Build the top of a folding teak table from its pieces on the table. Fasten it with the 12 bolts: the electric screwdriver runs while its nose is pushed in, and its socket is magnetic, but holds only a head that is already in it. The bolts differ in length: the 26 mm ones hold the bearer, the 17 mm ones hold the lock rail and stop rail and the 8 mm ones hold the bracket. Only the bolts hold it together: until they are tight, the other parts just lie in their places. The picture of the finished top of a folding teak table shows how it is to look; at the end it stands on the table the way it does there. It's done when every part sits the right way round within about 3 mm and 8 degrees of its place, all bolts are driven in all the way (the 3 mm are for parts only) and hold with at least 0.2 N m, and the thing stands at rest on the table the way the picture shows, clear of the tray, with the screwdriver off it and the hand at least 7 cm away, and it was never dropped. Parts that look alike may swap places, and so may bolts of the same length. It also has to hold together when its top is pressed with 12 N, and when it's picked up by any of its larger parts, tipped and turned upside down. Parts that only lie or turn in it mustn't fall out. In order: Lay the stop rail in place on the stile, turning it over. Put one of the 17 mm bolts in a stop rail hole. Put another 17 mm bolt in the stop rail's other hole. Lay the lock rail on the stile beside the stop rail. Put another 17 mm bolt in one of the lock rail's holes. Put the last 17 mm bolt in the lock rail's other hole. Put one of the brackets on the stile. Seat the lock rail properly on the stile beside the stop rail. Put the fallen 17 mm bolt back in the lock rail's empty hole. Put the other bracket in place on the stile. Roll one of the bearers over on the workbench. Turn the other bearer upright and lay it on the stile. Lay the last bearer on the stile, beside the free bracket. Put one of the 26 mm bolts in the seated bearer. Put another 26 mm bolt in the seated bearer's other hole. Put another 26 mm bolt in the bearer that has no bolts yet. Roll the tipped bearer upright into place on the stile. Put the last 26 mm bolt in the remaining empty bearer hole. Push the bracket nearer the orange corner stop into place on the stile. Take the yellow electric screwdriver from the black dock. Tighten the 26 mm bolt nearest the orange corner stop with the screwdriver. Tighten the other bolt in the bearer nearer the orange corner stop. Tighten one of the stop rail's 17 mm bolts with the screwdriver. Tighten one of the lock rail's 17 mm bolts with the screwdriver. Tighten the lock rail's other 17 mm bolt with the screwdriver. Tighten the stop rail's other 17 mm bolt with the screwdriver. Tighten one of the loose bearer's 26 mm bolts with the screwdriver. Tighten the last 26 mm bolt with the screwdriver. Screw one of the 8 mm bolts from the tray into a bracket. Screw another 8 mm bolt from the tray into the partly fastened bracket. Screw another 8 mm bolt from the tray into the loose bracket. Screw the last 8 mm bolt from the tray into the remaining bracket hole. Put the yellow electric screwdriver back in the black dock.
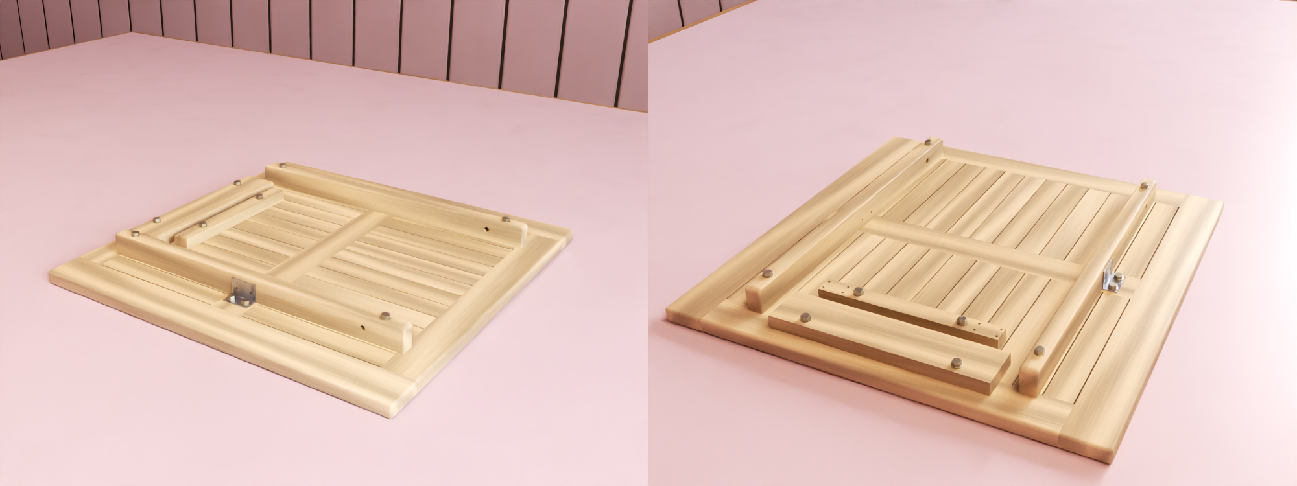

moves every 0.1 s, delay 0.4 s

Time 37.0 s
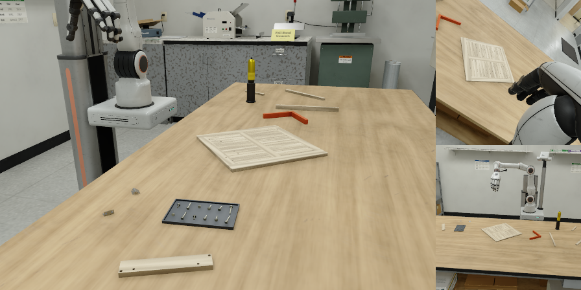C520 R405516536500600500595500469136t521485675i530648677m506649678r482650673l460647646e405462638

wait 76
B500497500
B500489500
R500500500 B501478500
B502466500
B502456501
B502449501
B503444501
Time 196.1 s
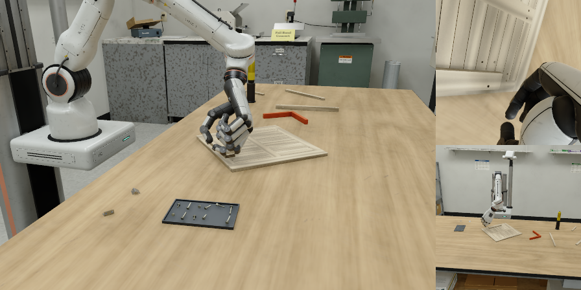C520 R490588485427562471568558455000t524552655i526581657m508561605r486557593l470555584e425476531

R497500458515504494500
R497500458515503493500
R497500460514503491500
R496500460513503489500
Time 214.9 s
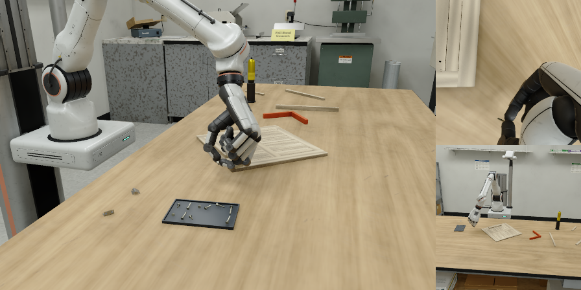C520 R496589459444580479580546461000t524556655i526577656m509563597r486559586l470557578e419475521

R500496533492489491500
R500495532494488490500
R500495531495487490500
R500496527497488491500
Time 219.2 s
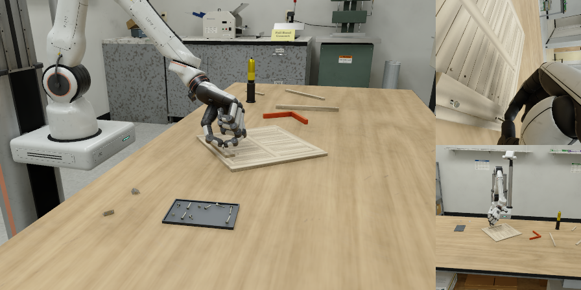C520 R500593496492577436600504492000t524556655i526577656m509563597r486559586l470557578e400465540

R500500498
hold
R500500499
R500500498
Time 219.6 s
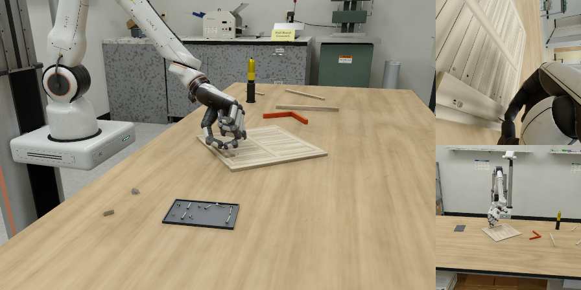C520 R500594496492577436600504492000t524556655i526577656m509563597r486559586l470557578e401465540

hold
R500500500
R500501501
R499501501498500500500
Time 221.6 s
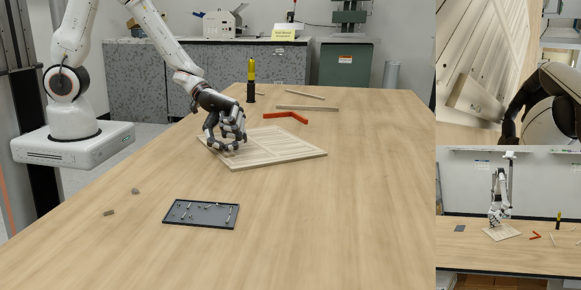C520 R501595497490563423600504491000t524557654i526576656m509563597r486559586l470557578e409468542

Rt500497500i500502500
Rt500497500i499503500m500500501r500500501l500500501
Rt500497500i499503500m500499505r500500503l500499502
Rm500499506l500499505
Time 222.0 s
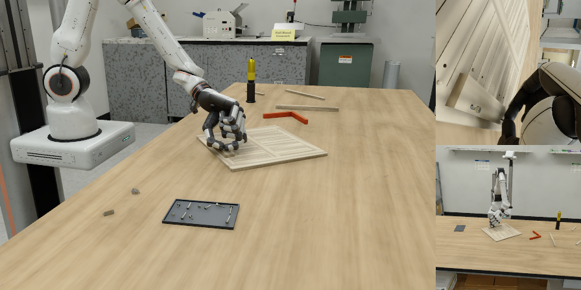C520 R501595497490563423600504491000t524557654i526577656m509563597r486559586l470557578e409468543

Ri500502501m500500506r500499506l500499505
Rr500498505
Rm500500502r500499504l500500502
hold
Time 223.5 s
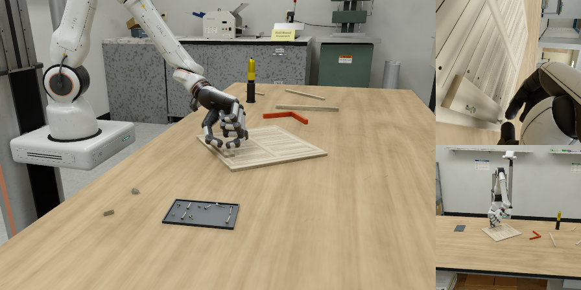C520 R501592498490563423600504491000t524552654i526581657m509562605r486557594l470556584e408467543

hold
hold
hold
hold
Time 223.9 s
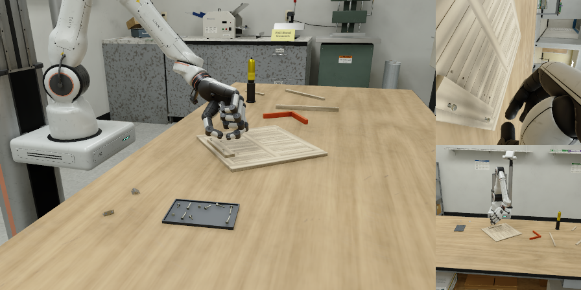C520 R501586499491563423600504491000t524552654i526581657m509562605r486557594l470556584e403466543

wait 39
B500505500
B500515500
B500526500
B500536500
B500546500
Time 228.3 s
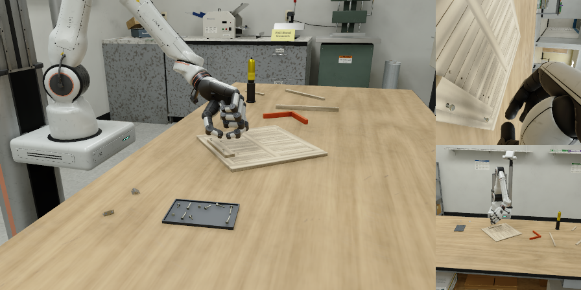C520 R501586499490563423600504491000t524552654i526581657m509562605r486557594l470556584e403466543

B501554500
B501559500
B500563500
B500565500
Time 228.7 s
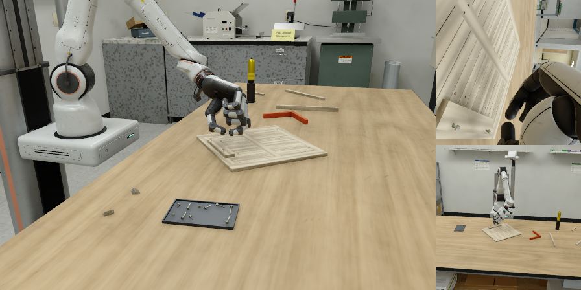C520 R504586508490563423600504491000t524552654i526581657m509562605r486557594l470556584e406466553

B500566500
B501563500
B501559499
B500553499
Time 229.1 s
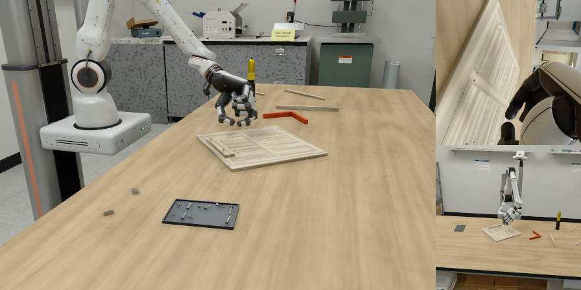C520 R512586533490563423600504491000t524552654i526581657m509562605r486557594l470556584e413466577

B500545500
B500536500
B500527500
B500515500
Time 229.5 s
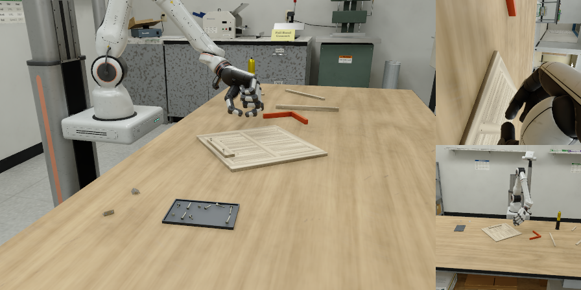C520 R520586559490563423599504491000t524552654i526581657m509562605r486557594l470556584e422466603

hold
hold
hold
hold
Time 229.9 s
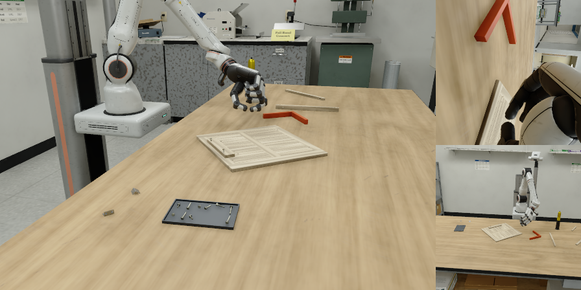C520 R525586575490563423599504491000t524552654i526581657m509562605r486557594l470556584e427466619

R499499500
hold
hold
hold
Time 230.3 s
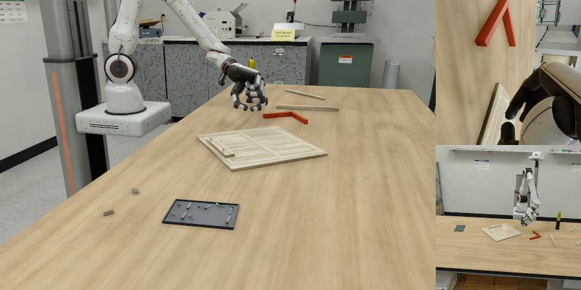C520 R526586576490563423599504491000t524552654i526581657m509562605r486557594l470556584e427466620

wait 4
Rt501497504i499504505
Rt500484515i496520516
Rt500463523i495545522
Rt498445518i497553514
Rt500450507i500544503
Rt498468498i501522497
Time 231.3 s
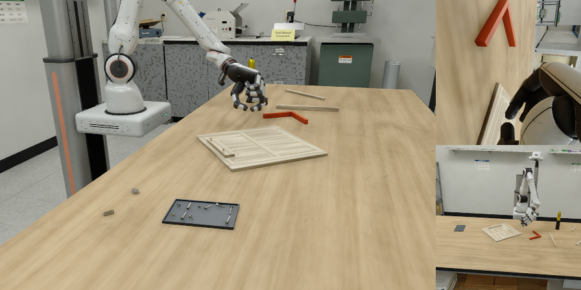C520 R526586576490563423599504491001t524551656i525584660m509562605r486557594l470556584e427466620

Ri500510498
hold
hold
hold
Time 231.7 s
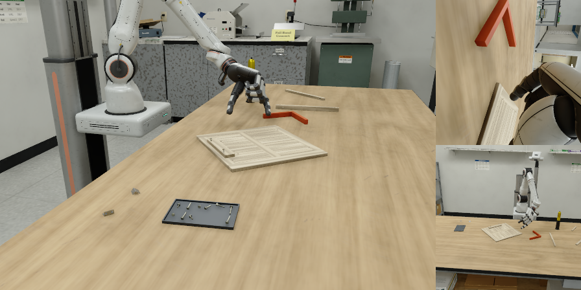C520 R526586576490563423599504491089t523492677i522642678m509562605r486557594l470556584e427466620

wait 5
Rt499502501i500498501
R501495501i500497501r500500499
R504488503501501499500t500507502i500493502m500500497r500500497l500500498
R508479507501502497500t500501501i500501500m499500500r499500500l500500501
R511471510501502497500t500499500r500500501
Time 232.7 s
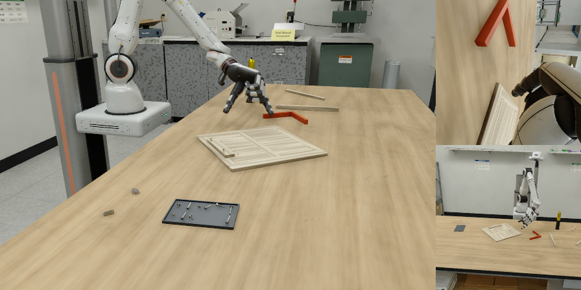C520 R526586576490563423599504491099t522485675i521648676m509562605r486557594l470556584e427466620

R514462512502502496500m500500502r500500502
R516457513503503495500
R517455515503503495500
R518457517502504495500
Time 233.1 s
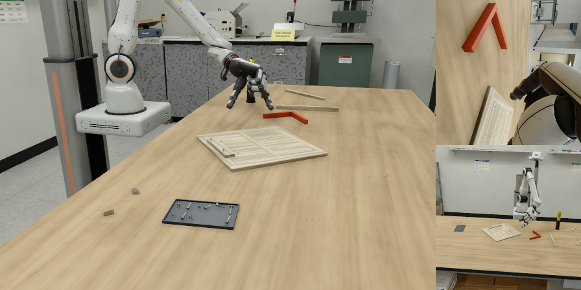C520 R528580578491564424599502489091t522489677i521641678m509562604r486557593l470556584e425465620

R519458519503504495500
R519461521503504495500
R520462524504504494500
R520464527504504494500
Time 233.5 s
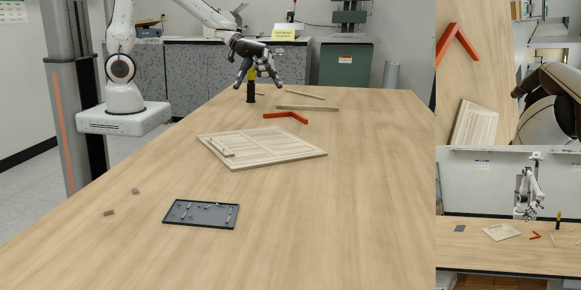C520 R536562585492567427599495485095t521487676i521644678m509562605r486557594l470556585e419464621

R519465529504504494500
R519467530505505494500
R518471532505505494500
R518473535506505494500
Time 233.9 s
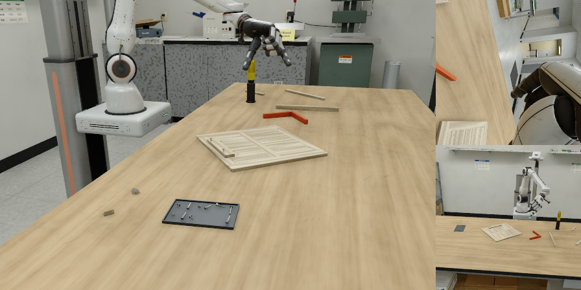C520 R545545595494572431597488478095t521486676i521644678m509562605r486557594l470556585e420464622

R517477538506504494500
R516480539506504494500
R514484542507505494500
R512488544508505494500
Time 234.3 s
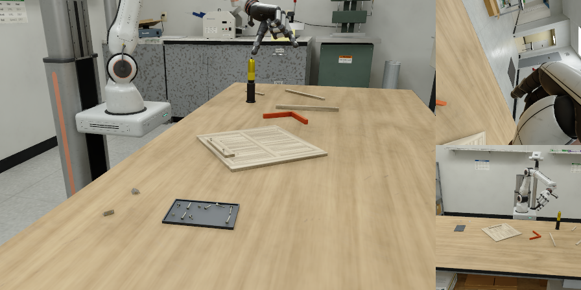C520 R554531610496578437593481470095t521486676i521644678m509562605r486557594l470556585e425465625

R510493545508505495500
R508497544507505495500
R506501545508504496500
R503504545508504496500
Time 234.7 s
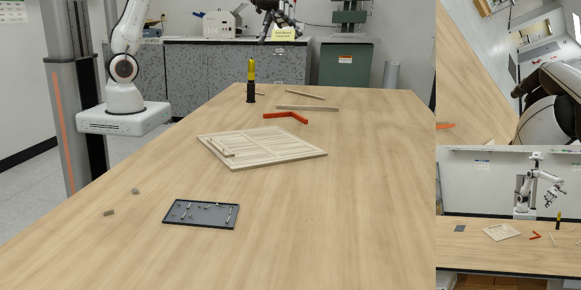C520 R561524629499584446589476461095t521486676i521644678m509562605r486557594l470556585e434469631

R501508545508504497500
R499512545508504497500
R498515543508504497500
R496517543508503498500
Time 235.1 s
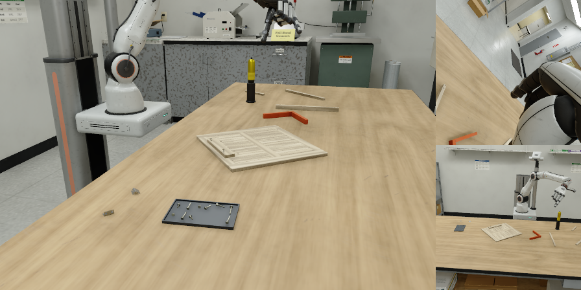C520 R565524650501590456584475452095t521486676i521644678m509562605r486557594l470556585e442474639

R494519542508503499500
R493521541508503499500
R492523540507503499500
R491524539507503499500
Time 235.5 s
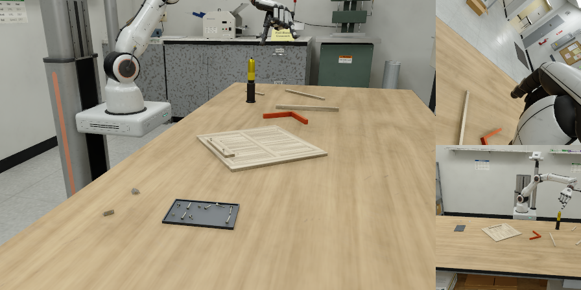C520 R565530670503594467579478443095t521486676i521644678m509562605r486557594l470556585e447480648

R489526537507502500500
R489527536507502500500
R489529534507502500500
R488532533507502500500
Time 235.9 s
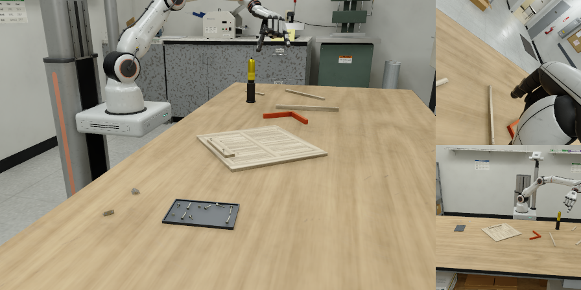C520 R563539687503597475577482438095t521486676i521644678m509562605r486557594l470556585e450486656

R487534531507502500500
R486536530506502501500
R487536528505502501500
R487536526505501501500
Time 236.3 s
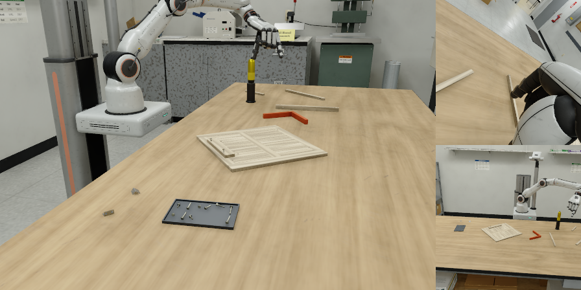C520 R558553706503599486574489433095t521486676i521644678m509562605r486557594l470556585e452492663

R488533523505501501500
R490527520505501500500
R493519514504501500500
R495512508
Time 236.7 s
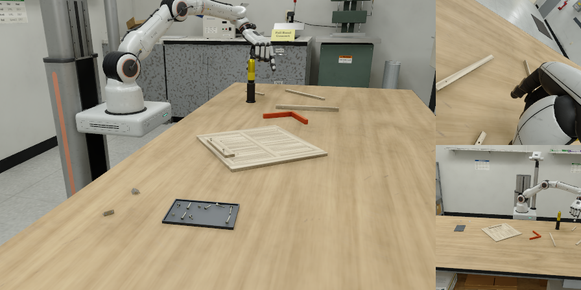C520 R553570720501600493571495430095t521486676i521644678m509562605r486557594l470556585e452497669

R497505504
R499501501501500500500
hold
hold
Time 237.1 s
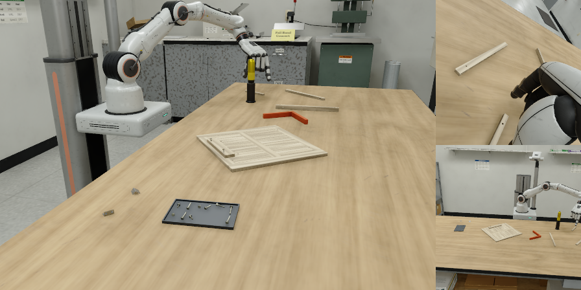C520 R549581728500600499570499429095t521486676i521644678m509562605r486557594l470556585e452502673

hold
hold
hold
hold
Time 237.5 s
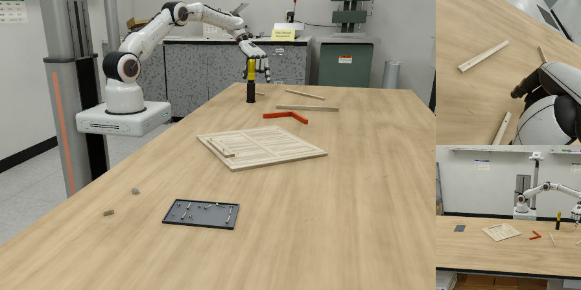C520 R549582729500600500570500429095t521486676i521644678m509562605r486557594l470556585e452502673

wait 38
R497505495500502500500
R494517489500505500500
R492525486500506500500
R493524488500506500500
R496520492500504500500
R498517496
R499511498
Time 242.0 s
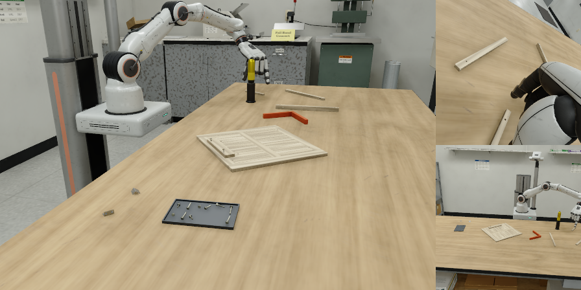C520 R548586727500600500568500426095t521486676i521644678m509562605r486557594l470556585e452502673

hold
R499500499
hold
hold
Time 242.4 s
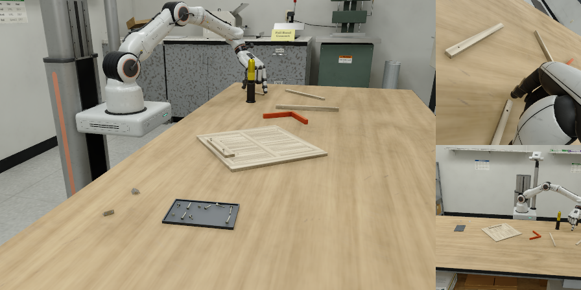C520 R546596723500600500563500423095t521486676i521644678m509562605r486557594l470556585e453503673

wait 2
R499500500
hold
R499501499
R499501499
R499502499
R499502500
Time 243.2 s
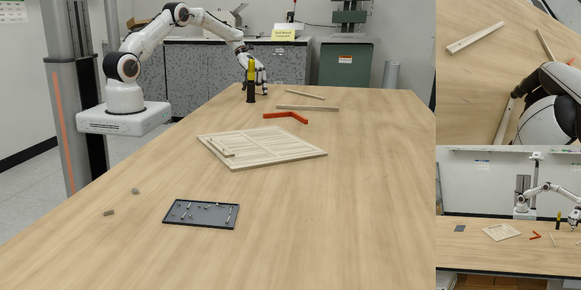C520 R546597723500600500563500423095t521486676i521644678m509562605r486557594l470556585e453503673

R499502500
R499499499
Ri500502499
Ri500503499
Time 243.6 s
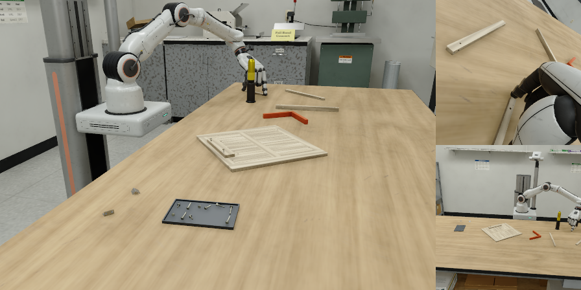C520 R546598723500600500563500423096t521486676i521644678m509562605r486557594l470556585e453503673

hold
hold
hold
Ri500503499
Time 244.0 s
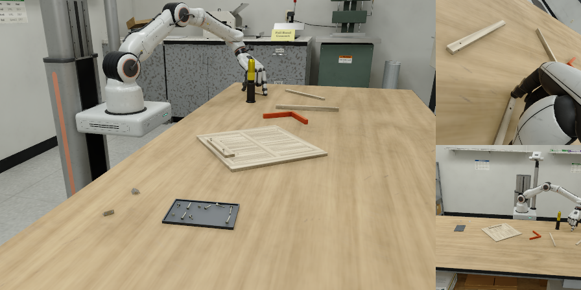C520 R546598723500600500563500423095t521486676i521644678m509562605r486557594l470556585e453503673

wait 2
Ri501500500
Ri500499500
R499498499t500504501i500498501
Rt500507501i499495501
hold
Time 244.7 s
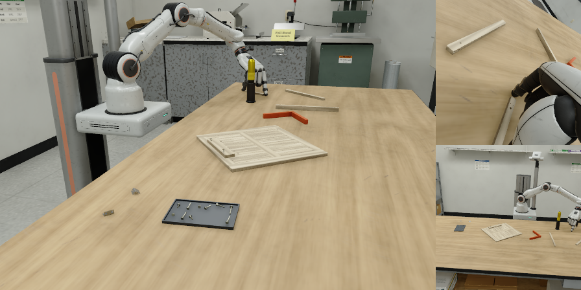C520 R546598723500600500563500423097t521486676i521648676m509562605r486557594l470556585e453503673

Rt500505500i500494500
Rt500501500i500498500l500500499
Rt500502501i500498501m500500498r500500498l500500498
Rm500500496r500500496l500500497
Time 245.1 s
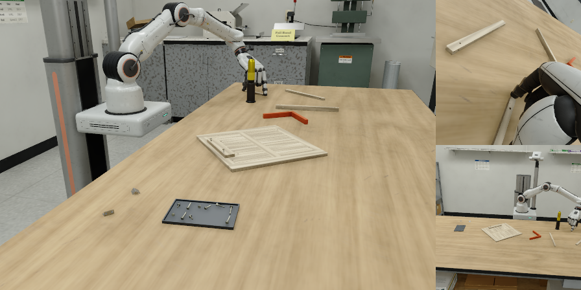C520 R546598723500600500563500423090t521491677i521642678m509562605r486557594l470556585e453503673

Rt500505501i500495501m500500496l500500497
Rm500500497r500501497
Rm500500498l501500498
hold
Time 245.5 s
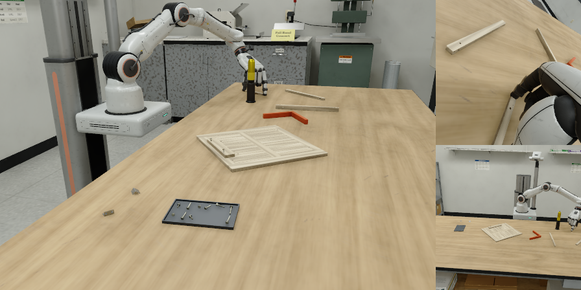C520 R546598723500600500563500423089t521491677i521642678m509562604r486557593l470556584e453503673

Rr500500499
hold
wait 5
R500496499
R500492499
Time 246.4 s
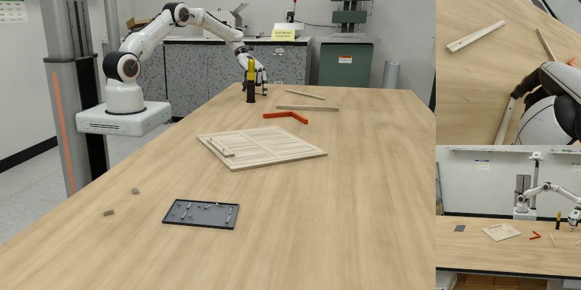C520 R546598723500600500563500423088t521492677i521640678m509562600r486558589l470556580e453503673

R499485499
R499480500
R499479500
R499482499
R499489499
hold
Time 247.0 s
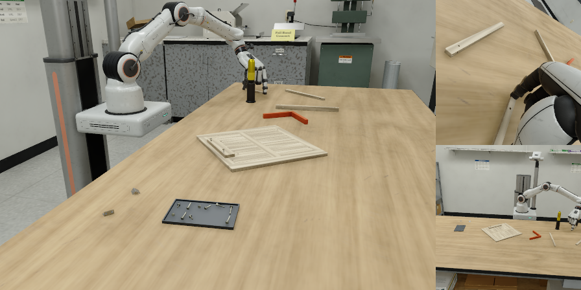C520 R546595723500600500563500423088t521492677i521640678m509562600r486558589l470556580e453502673

hold
hold
hold
hold
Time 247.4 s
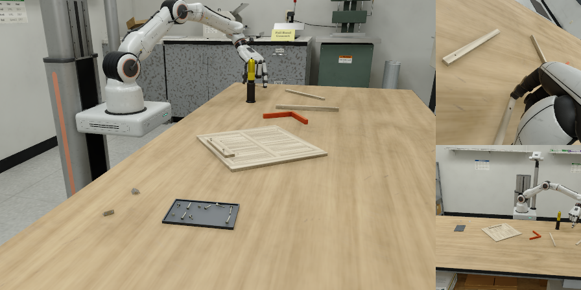C520 R546588723500600500563500423088t521492677i521640678m509562600r486558589l470556580e452500672

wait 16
R500498499
R502495496
R504490492
R507483486
R511476480500501500500
R515469473500501501500
R516466470500501501500
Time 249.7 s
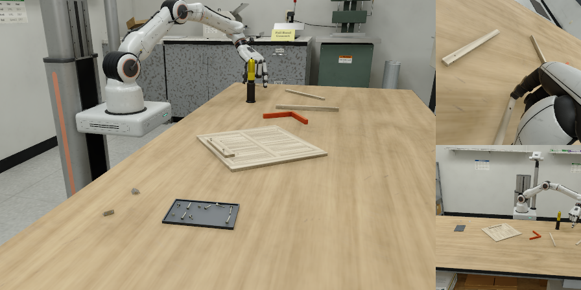C520 R547587722500600500563500423088t521492677i521640678m509562600r486558589l470556580e452500671

R516466468
R516467467499501501500
R516470465
R516473462499502500500
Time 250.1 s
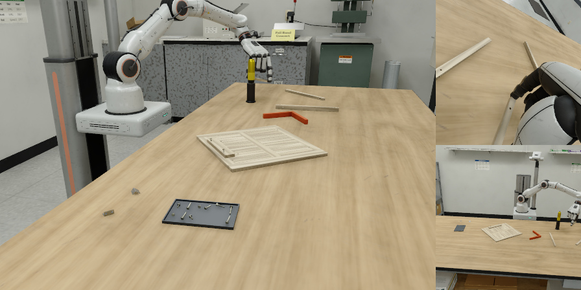C520 R552577714500600500563500422088t521492677i521640678m509562600r486558589l470556580e453496666

R515474460
R514475460500501501500
R514476459500501501500
R513477458499502500500
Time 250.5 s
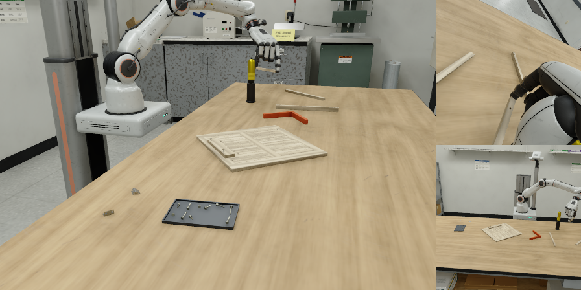C520 R559564700498600500562501421088t521492677i521640678m509562600r486558589l470556580e454491659

R511478457499502500500
R509478456
R508479454500501500500
R507480455500502501500
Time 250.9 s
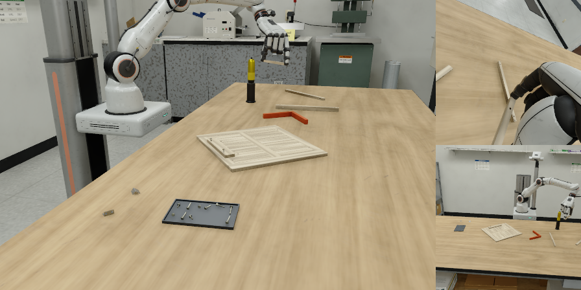C520 R566553682497600500560502420088t521492677i521640678m509562600r486558589l470556580e455488651

R506482454
R505484453499502500500
R503485451
R501487452500502500500
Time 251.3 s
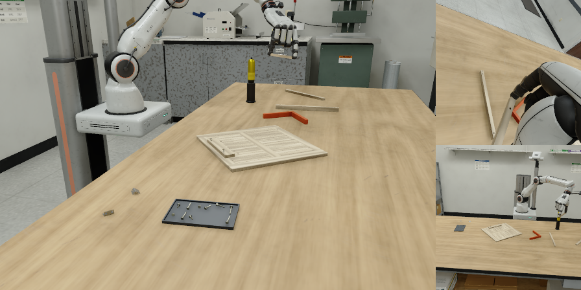C520 R570544663496600500558502419088t521492677i521640678m509562600r486558589l470556580e455484643

R498488452
R497489451499502500500
R495490450499502500500
R494493451500502500500
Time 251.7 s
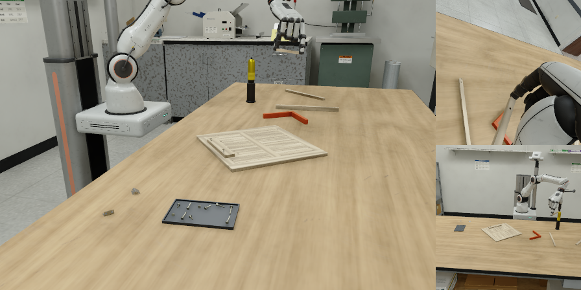C520 R573537642495600500556502417088t521492677i521640678m509562600r486558589l470556580e455481635

R492494450500502500500
R490496452500502500500
R488497452
R486499452499502500500
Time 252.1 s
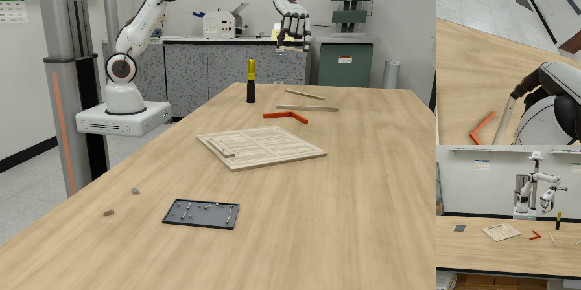C520 R572533623495600500554503416088t521492677i521640678m509562600r486558589l470556580e452478627

R485502454499503500500
R484504455
R482506454500502499500
R479507454500503499500
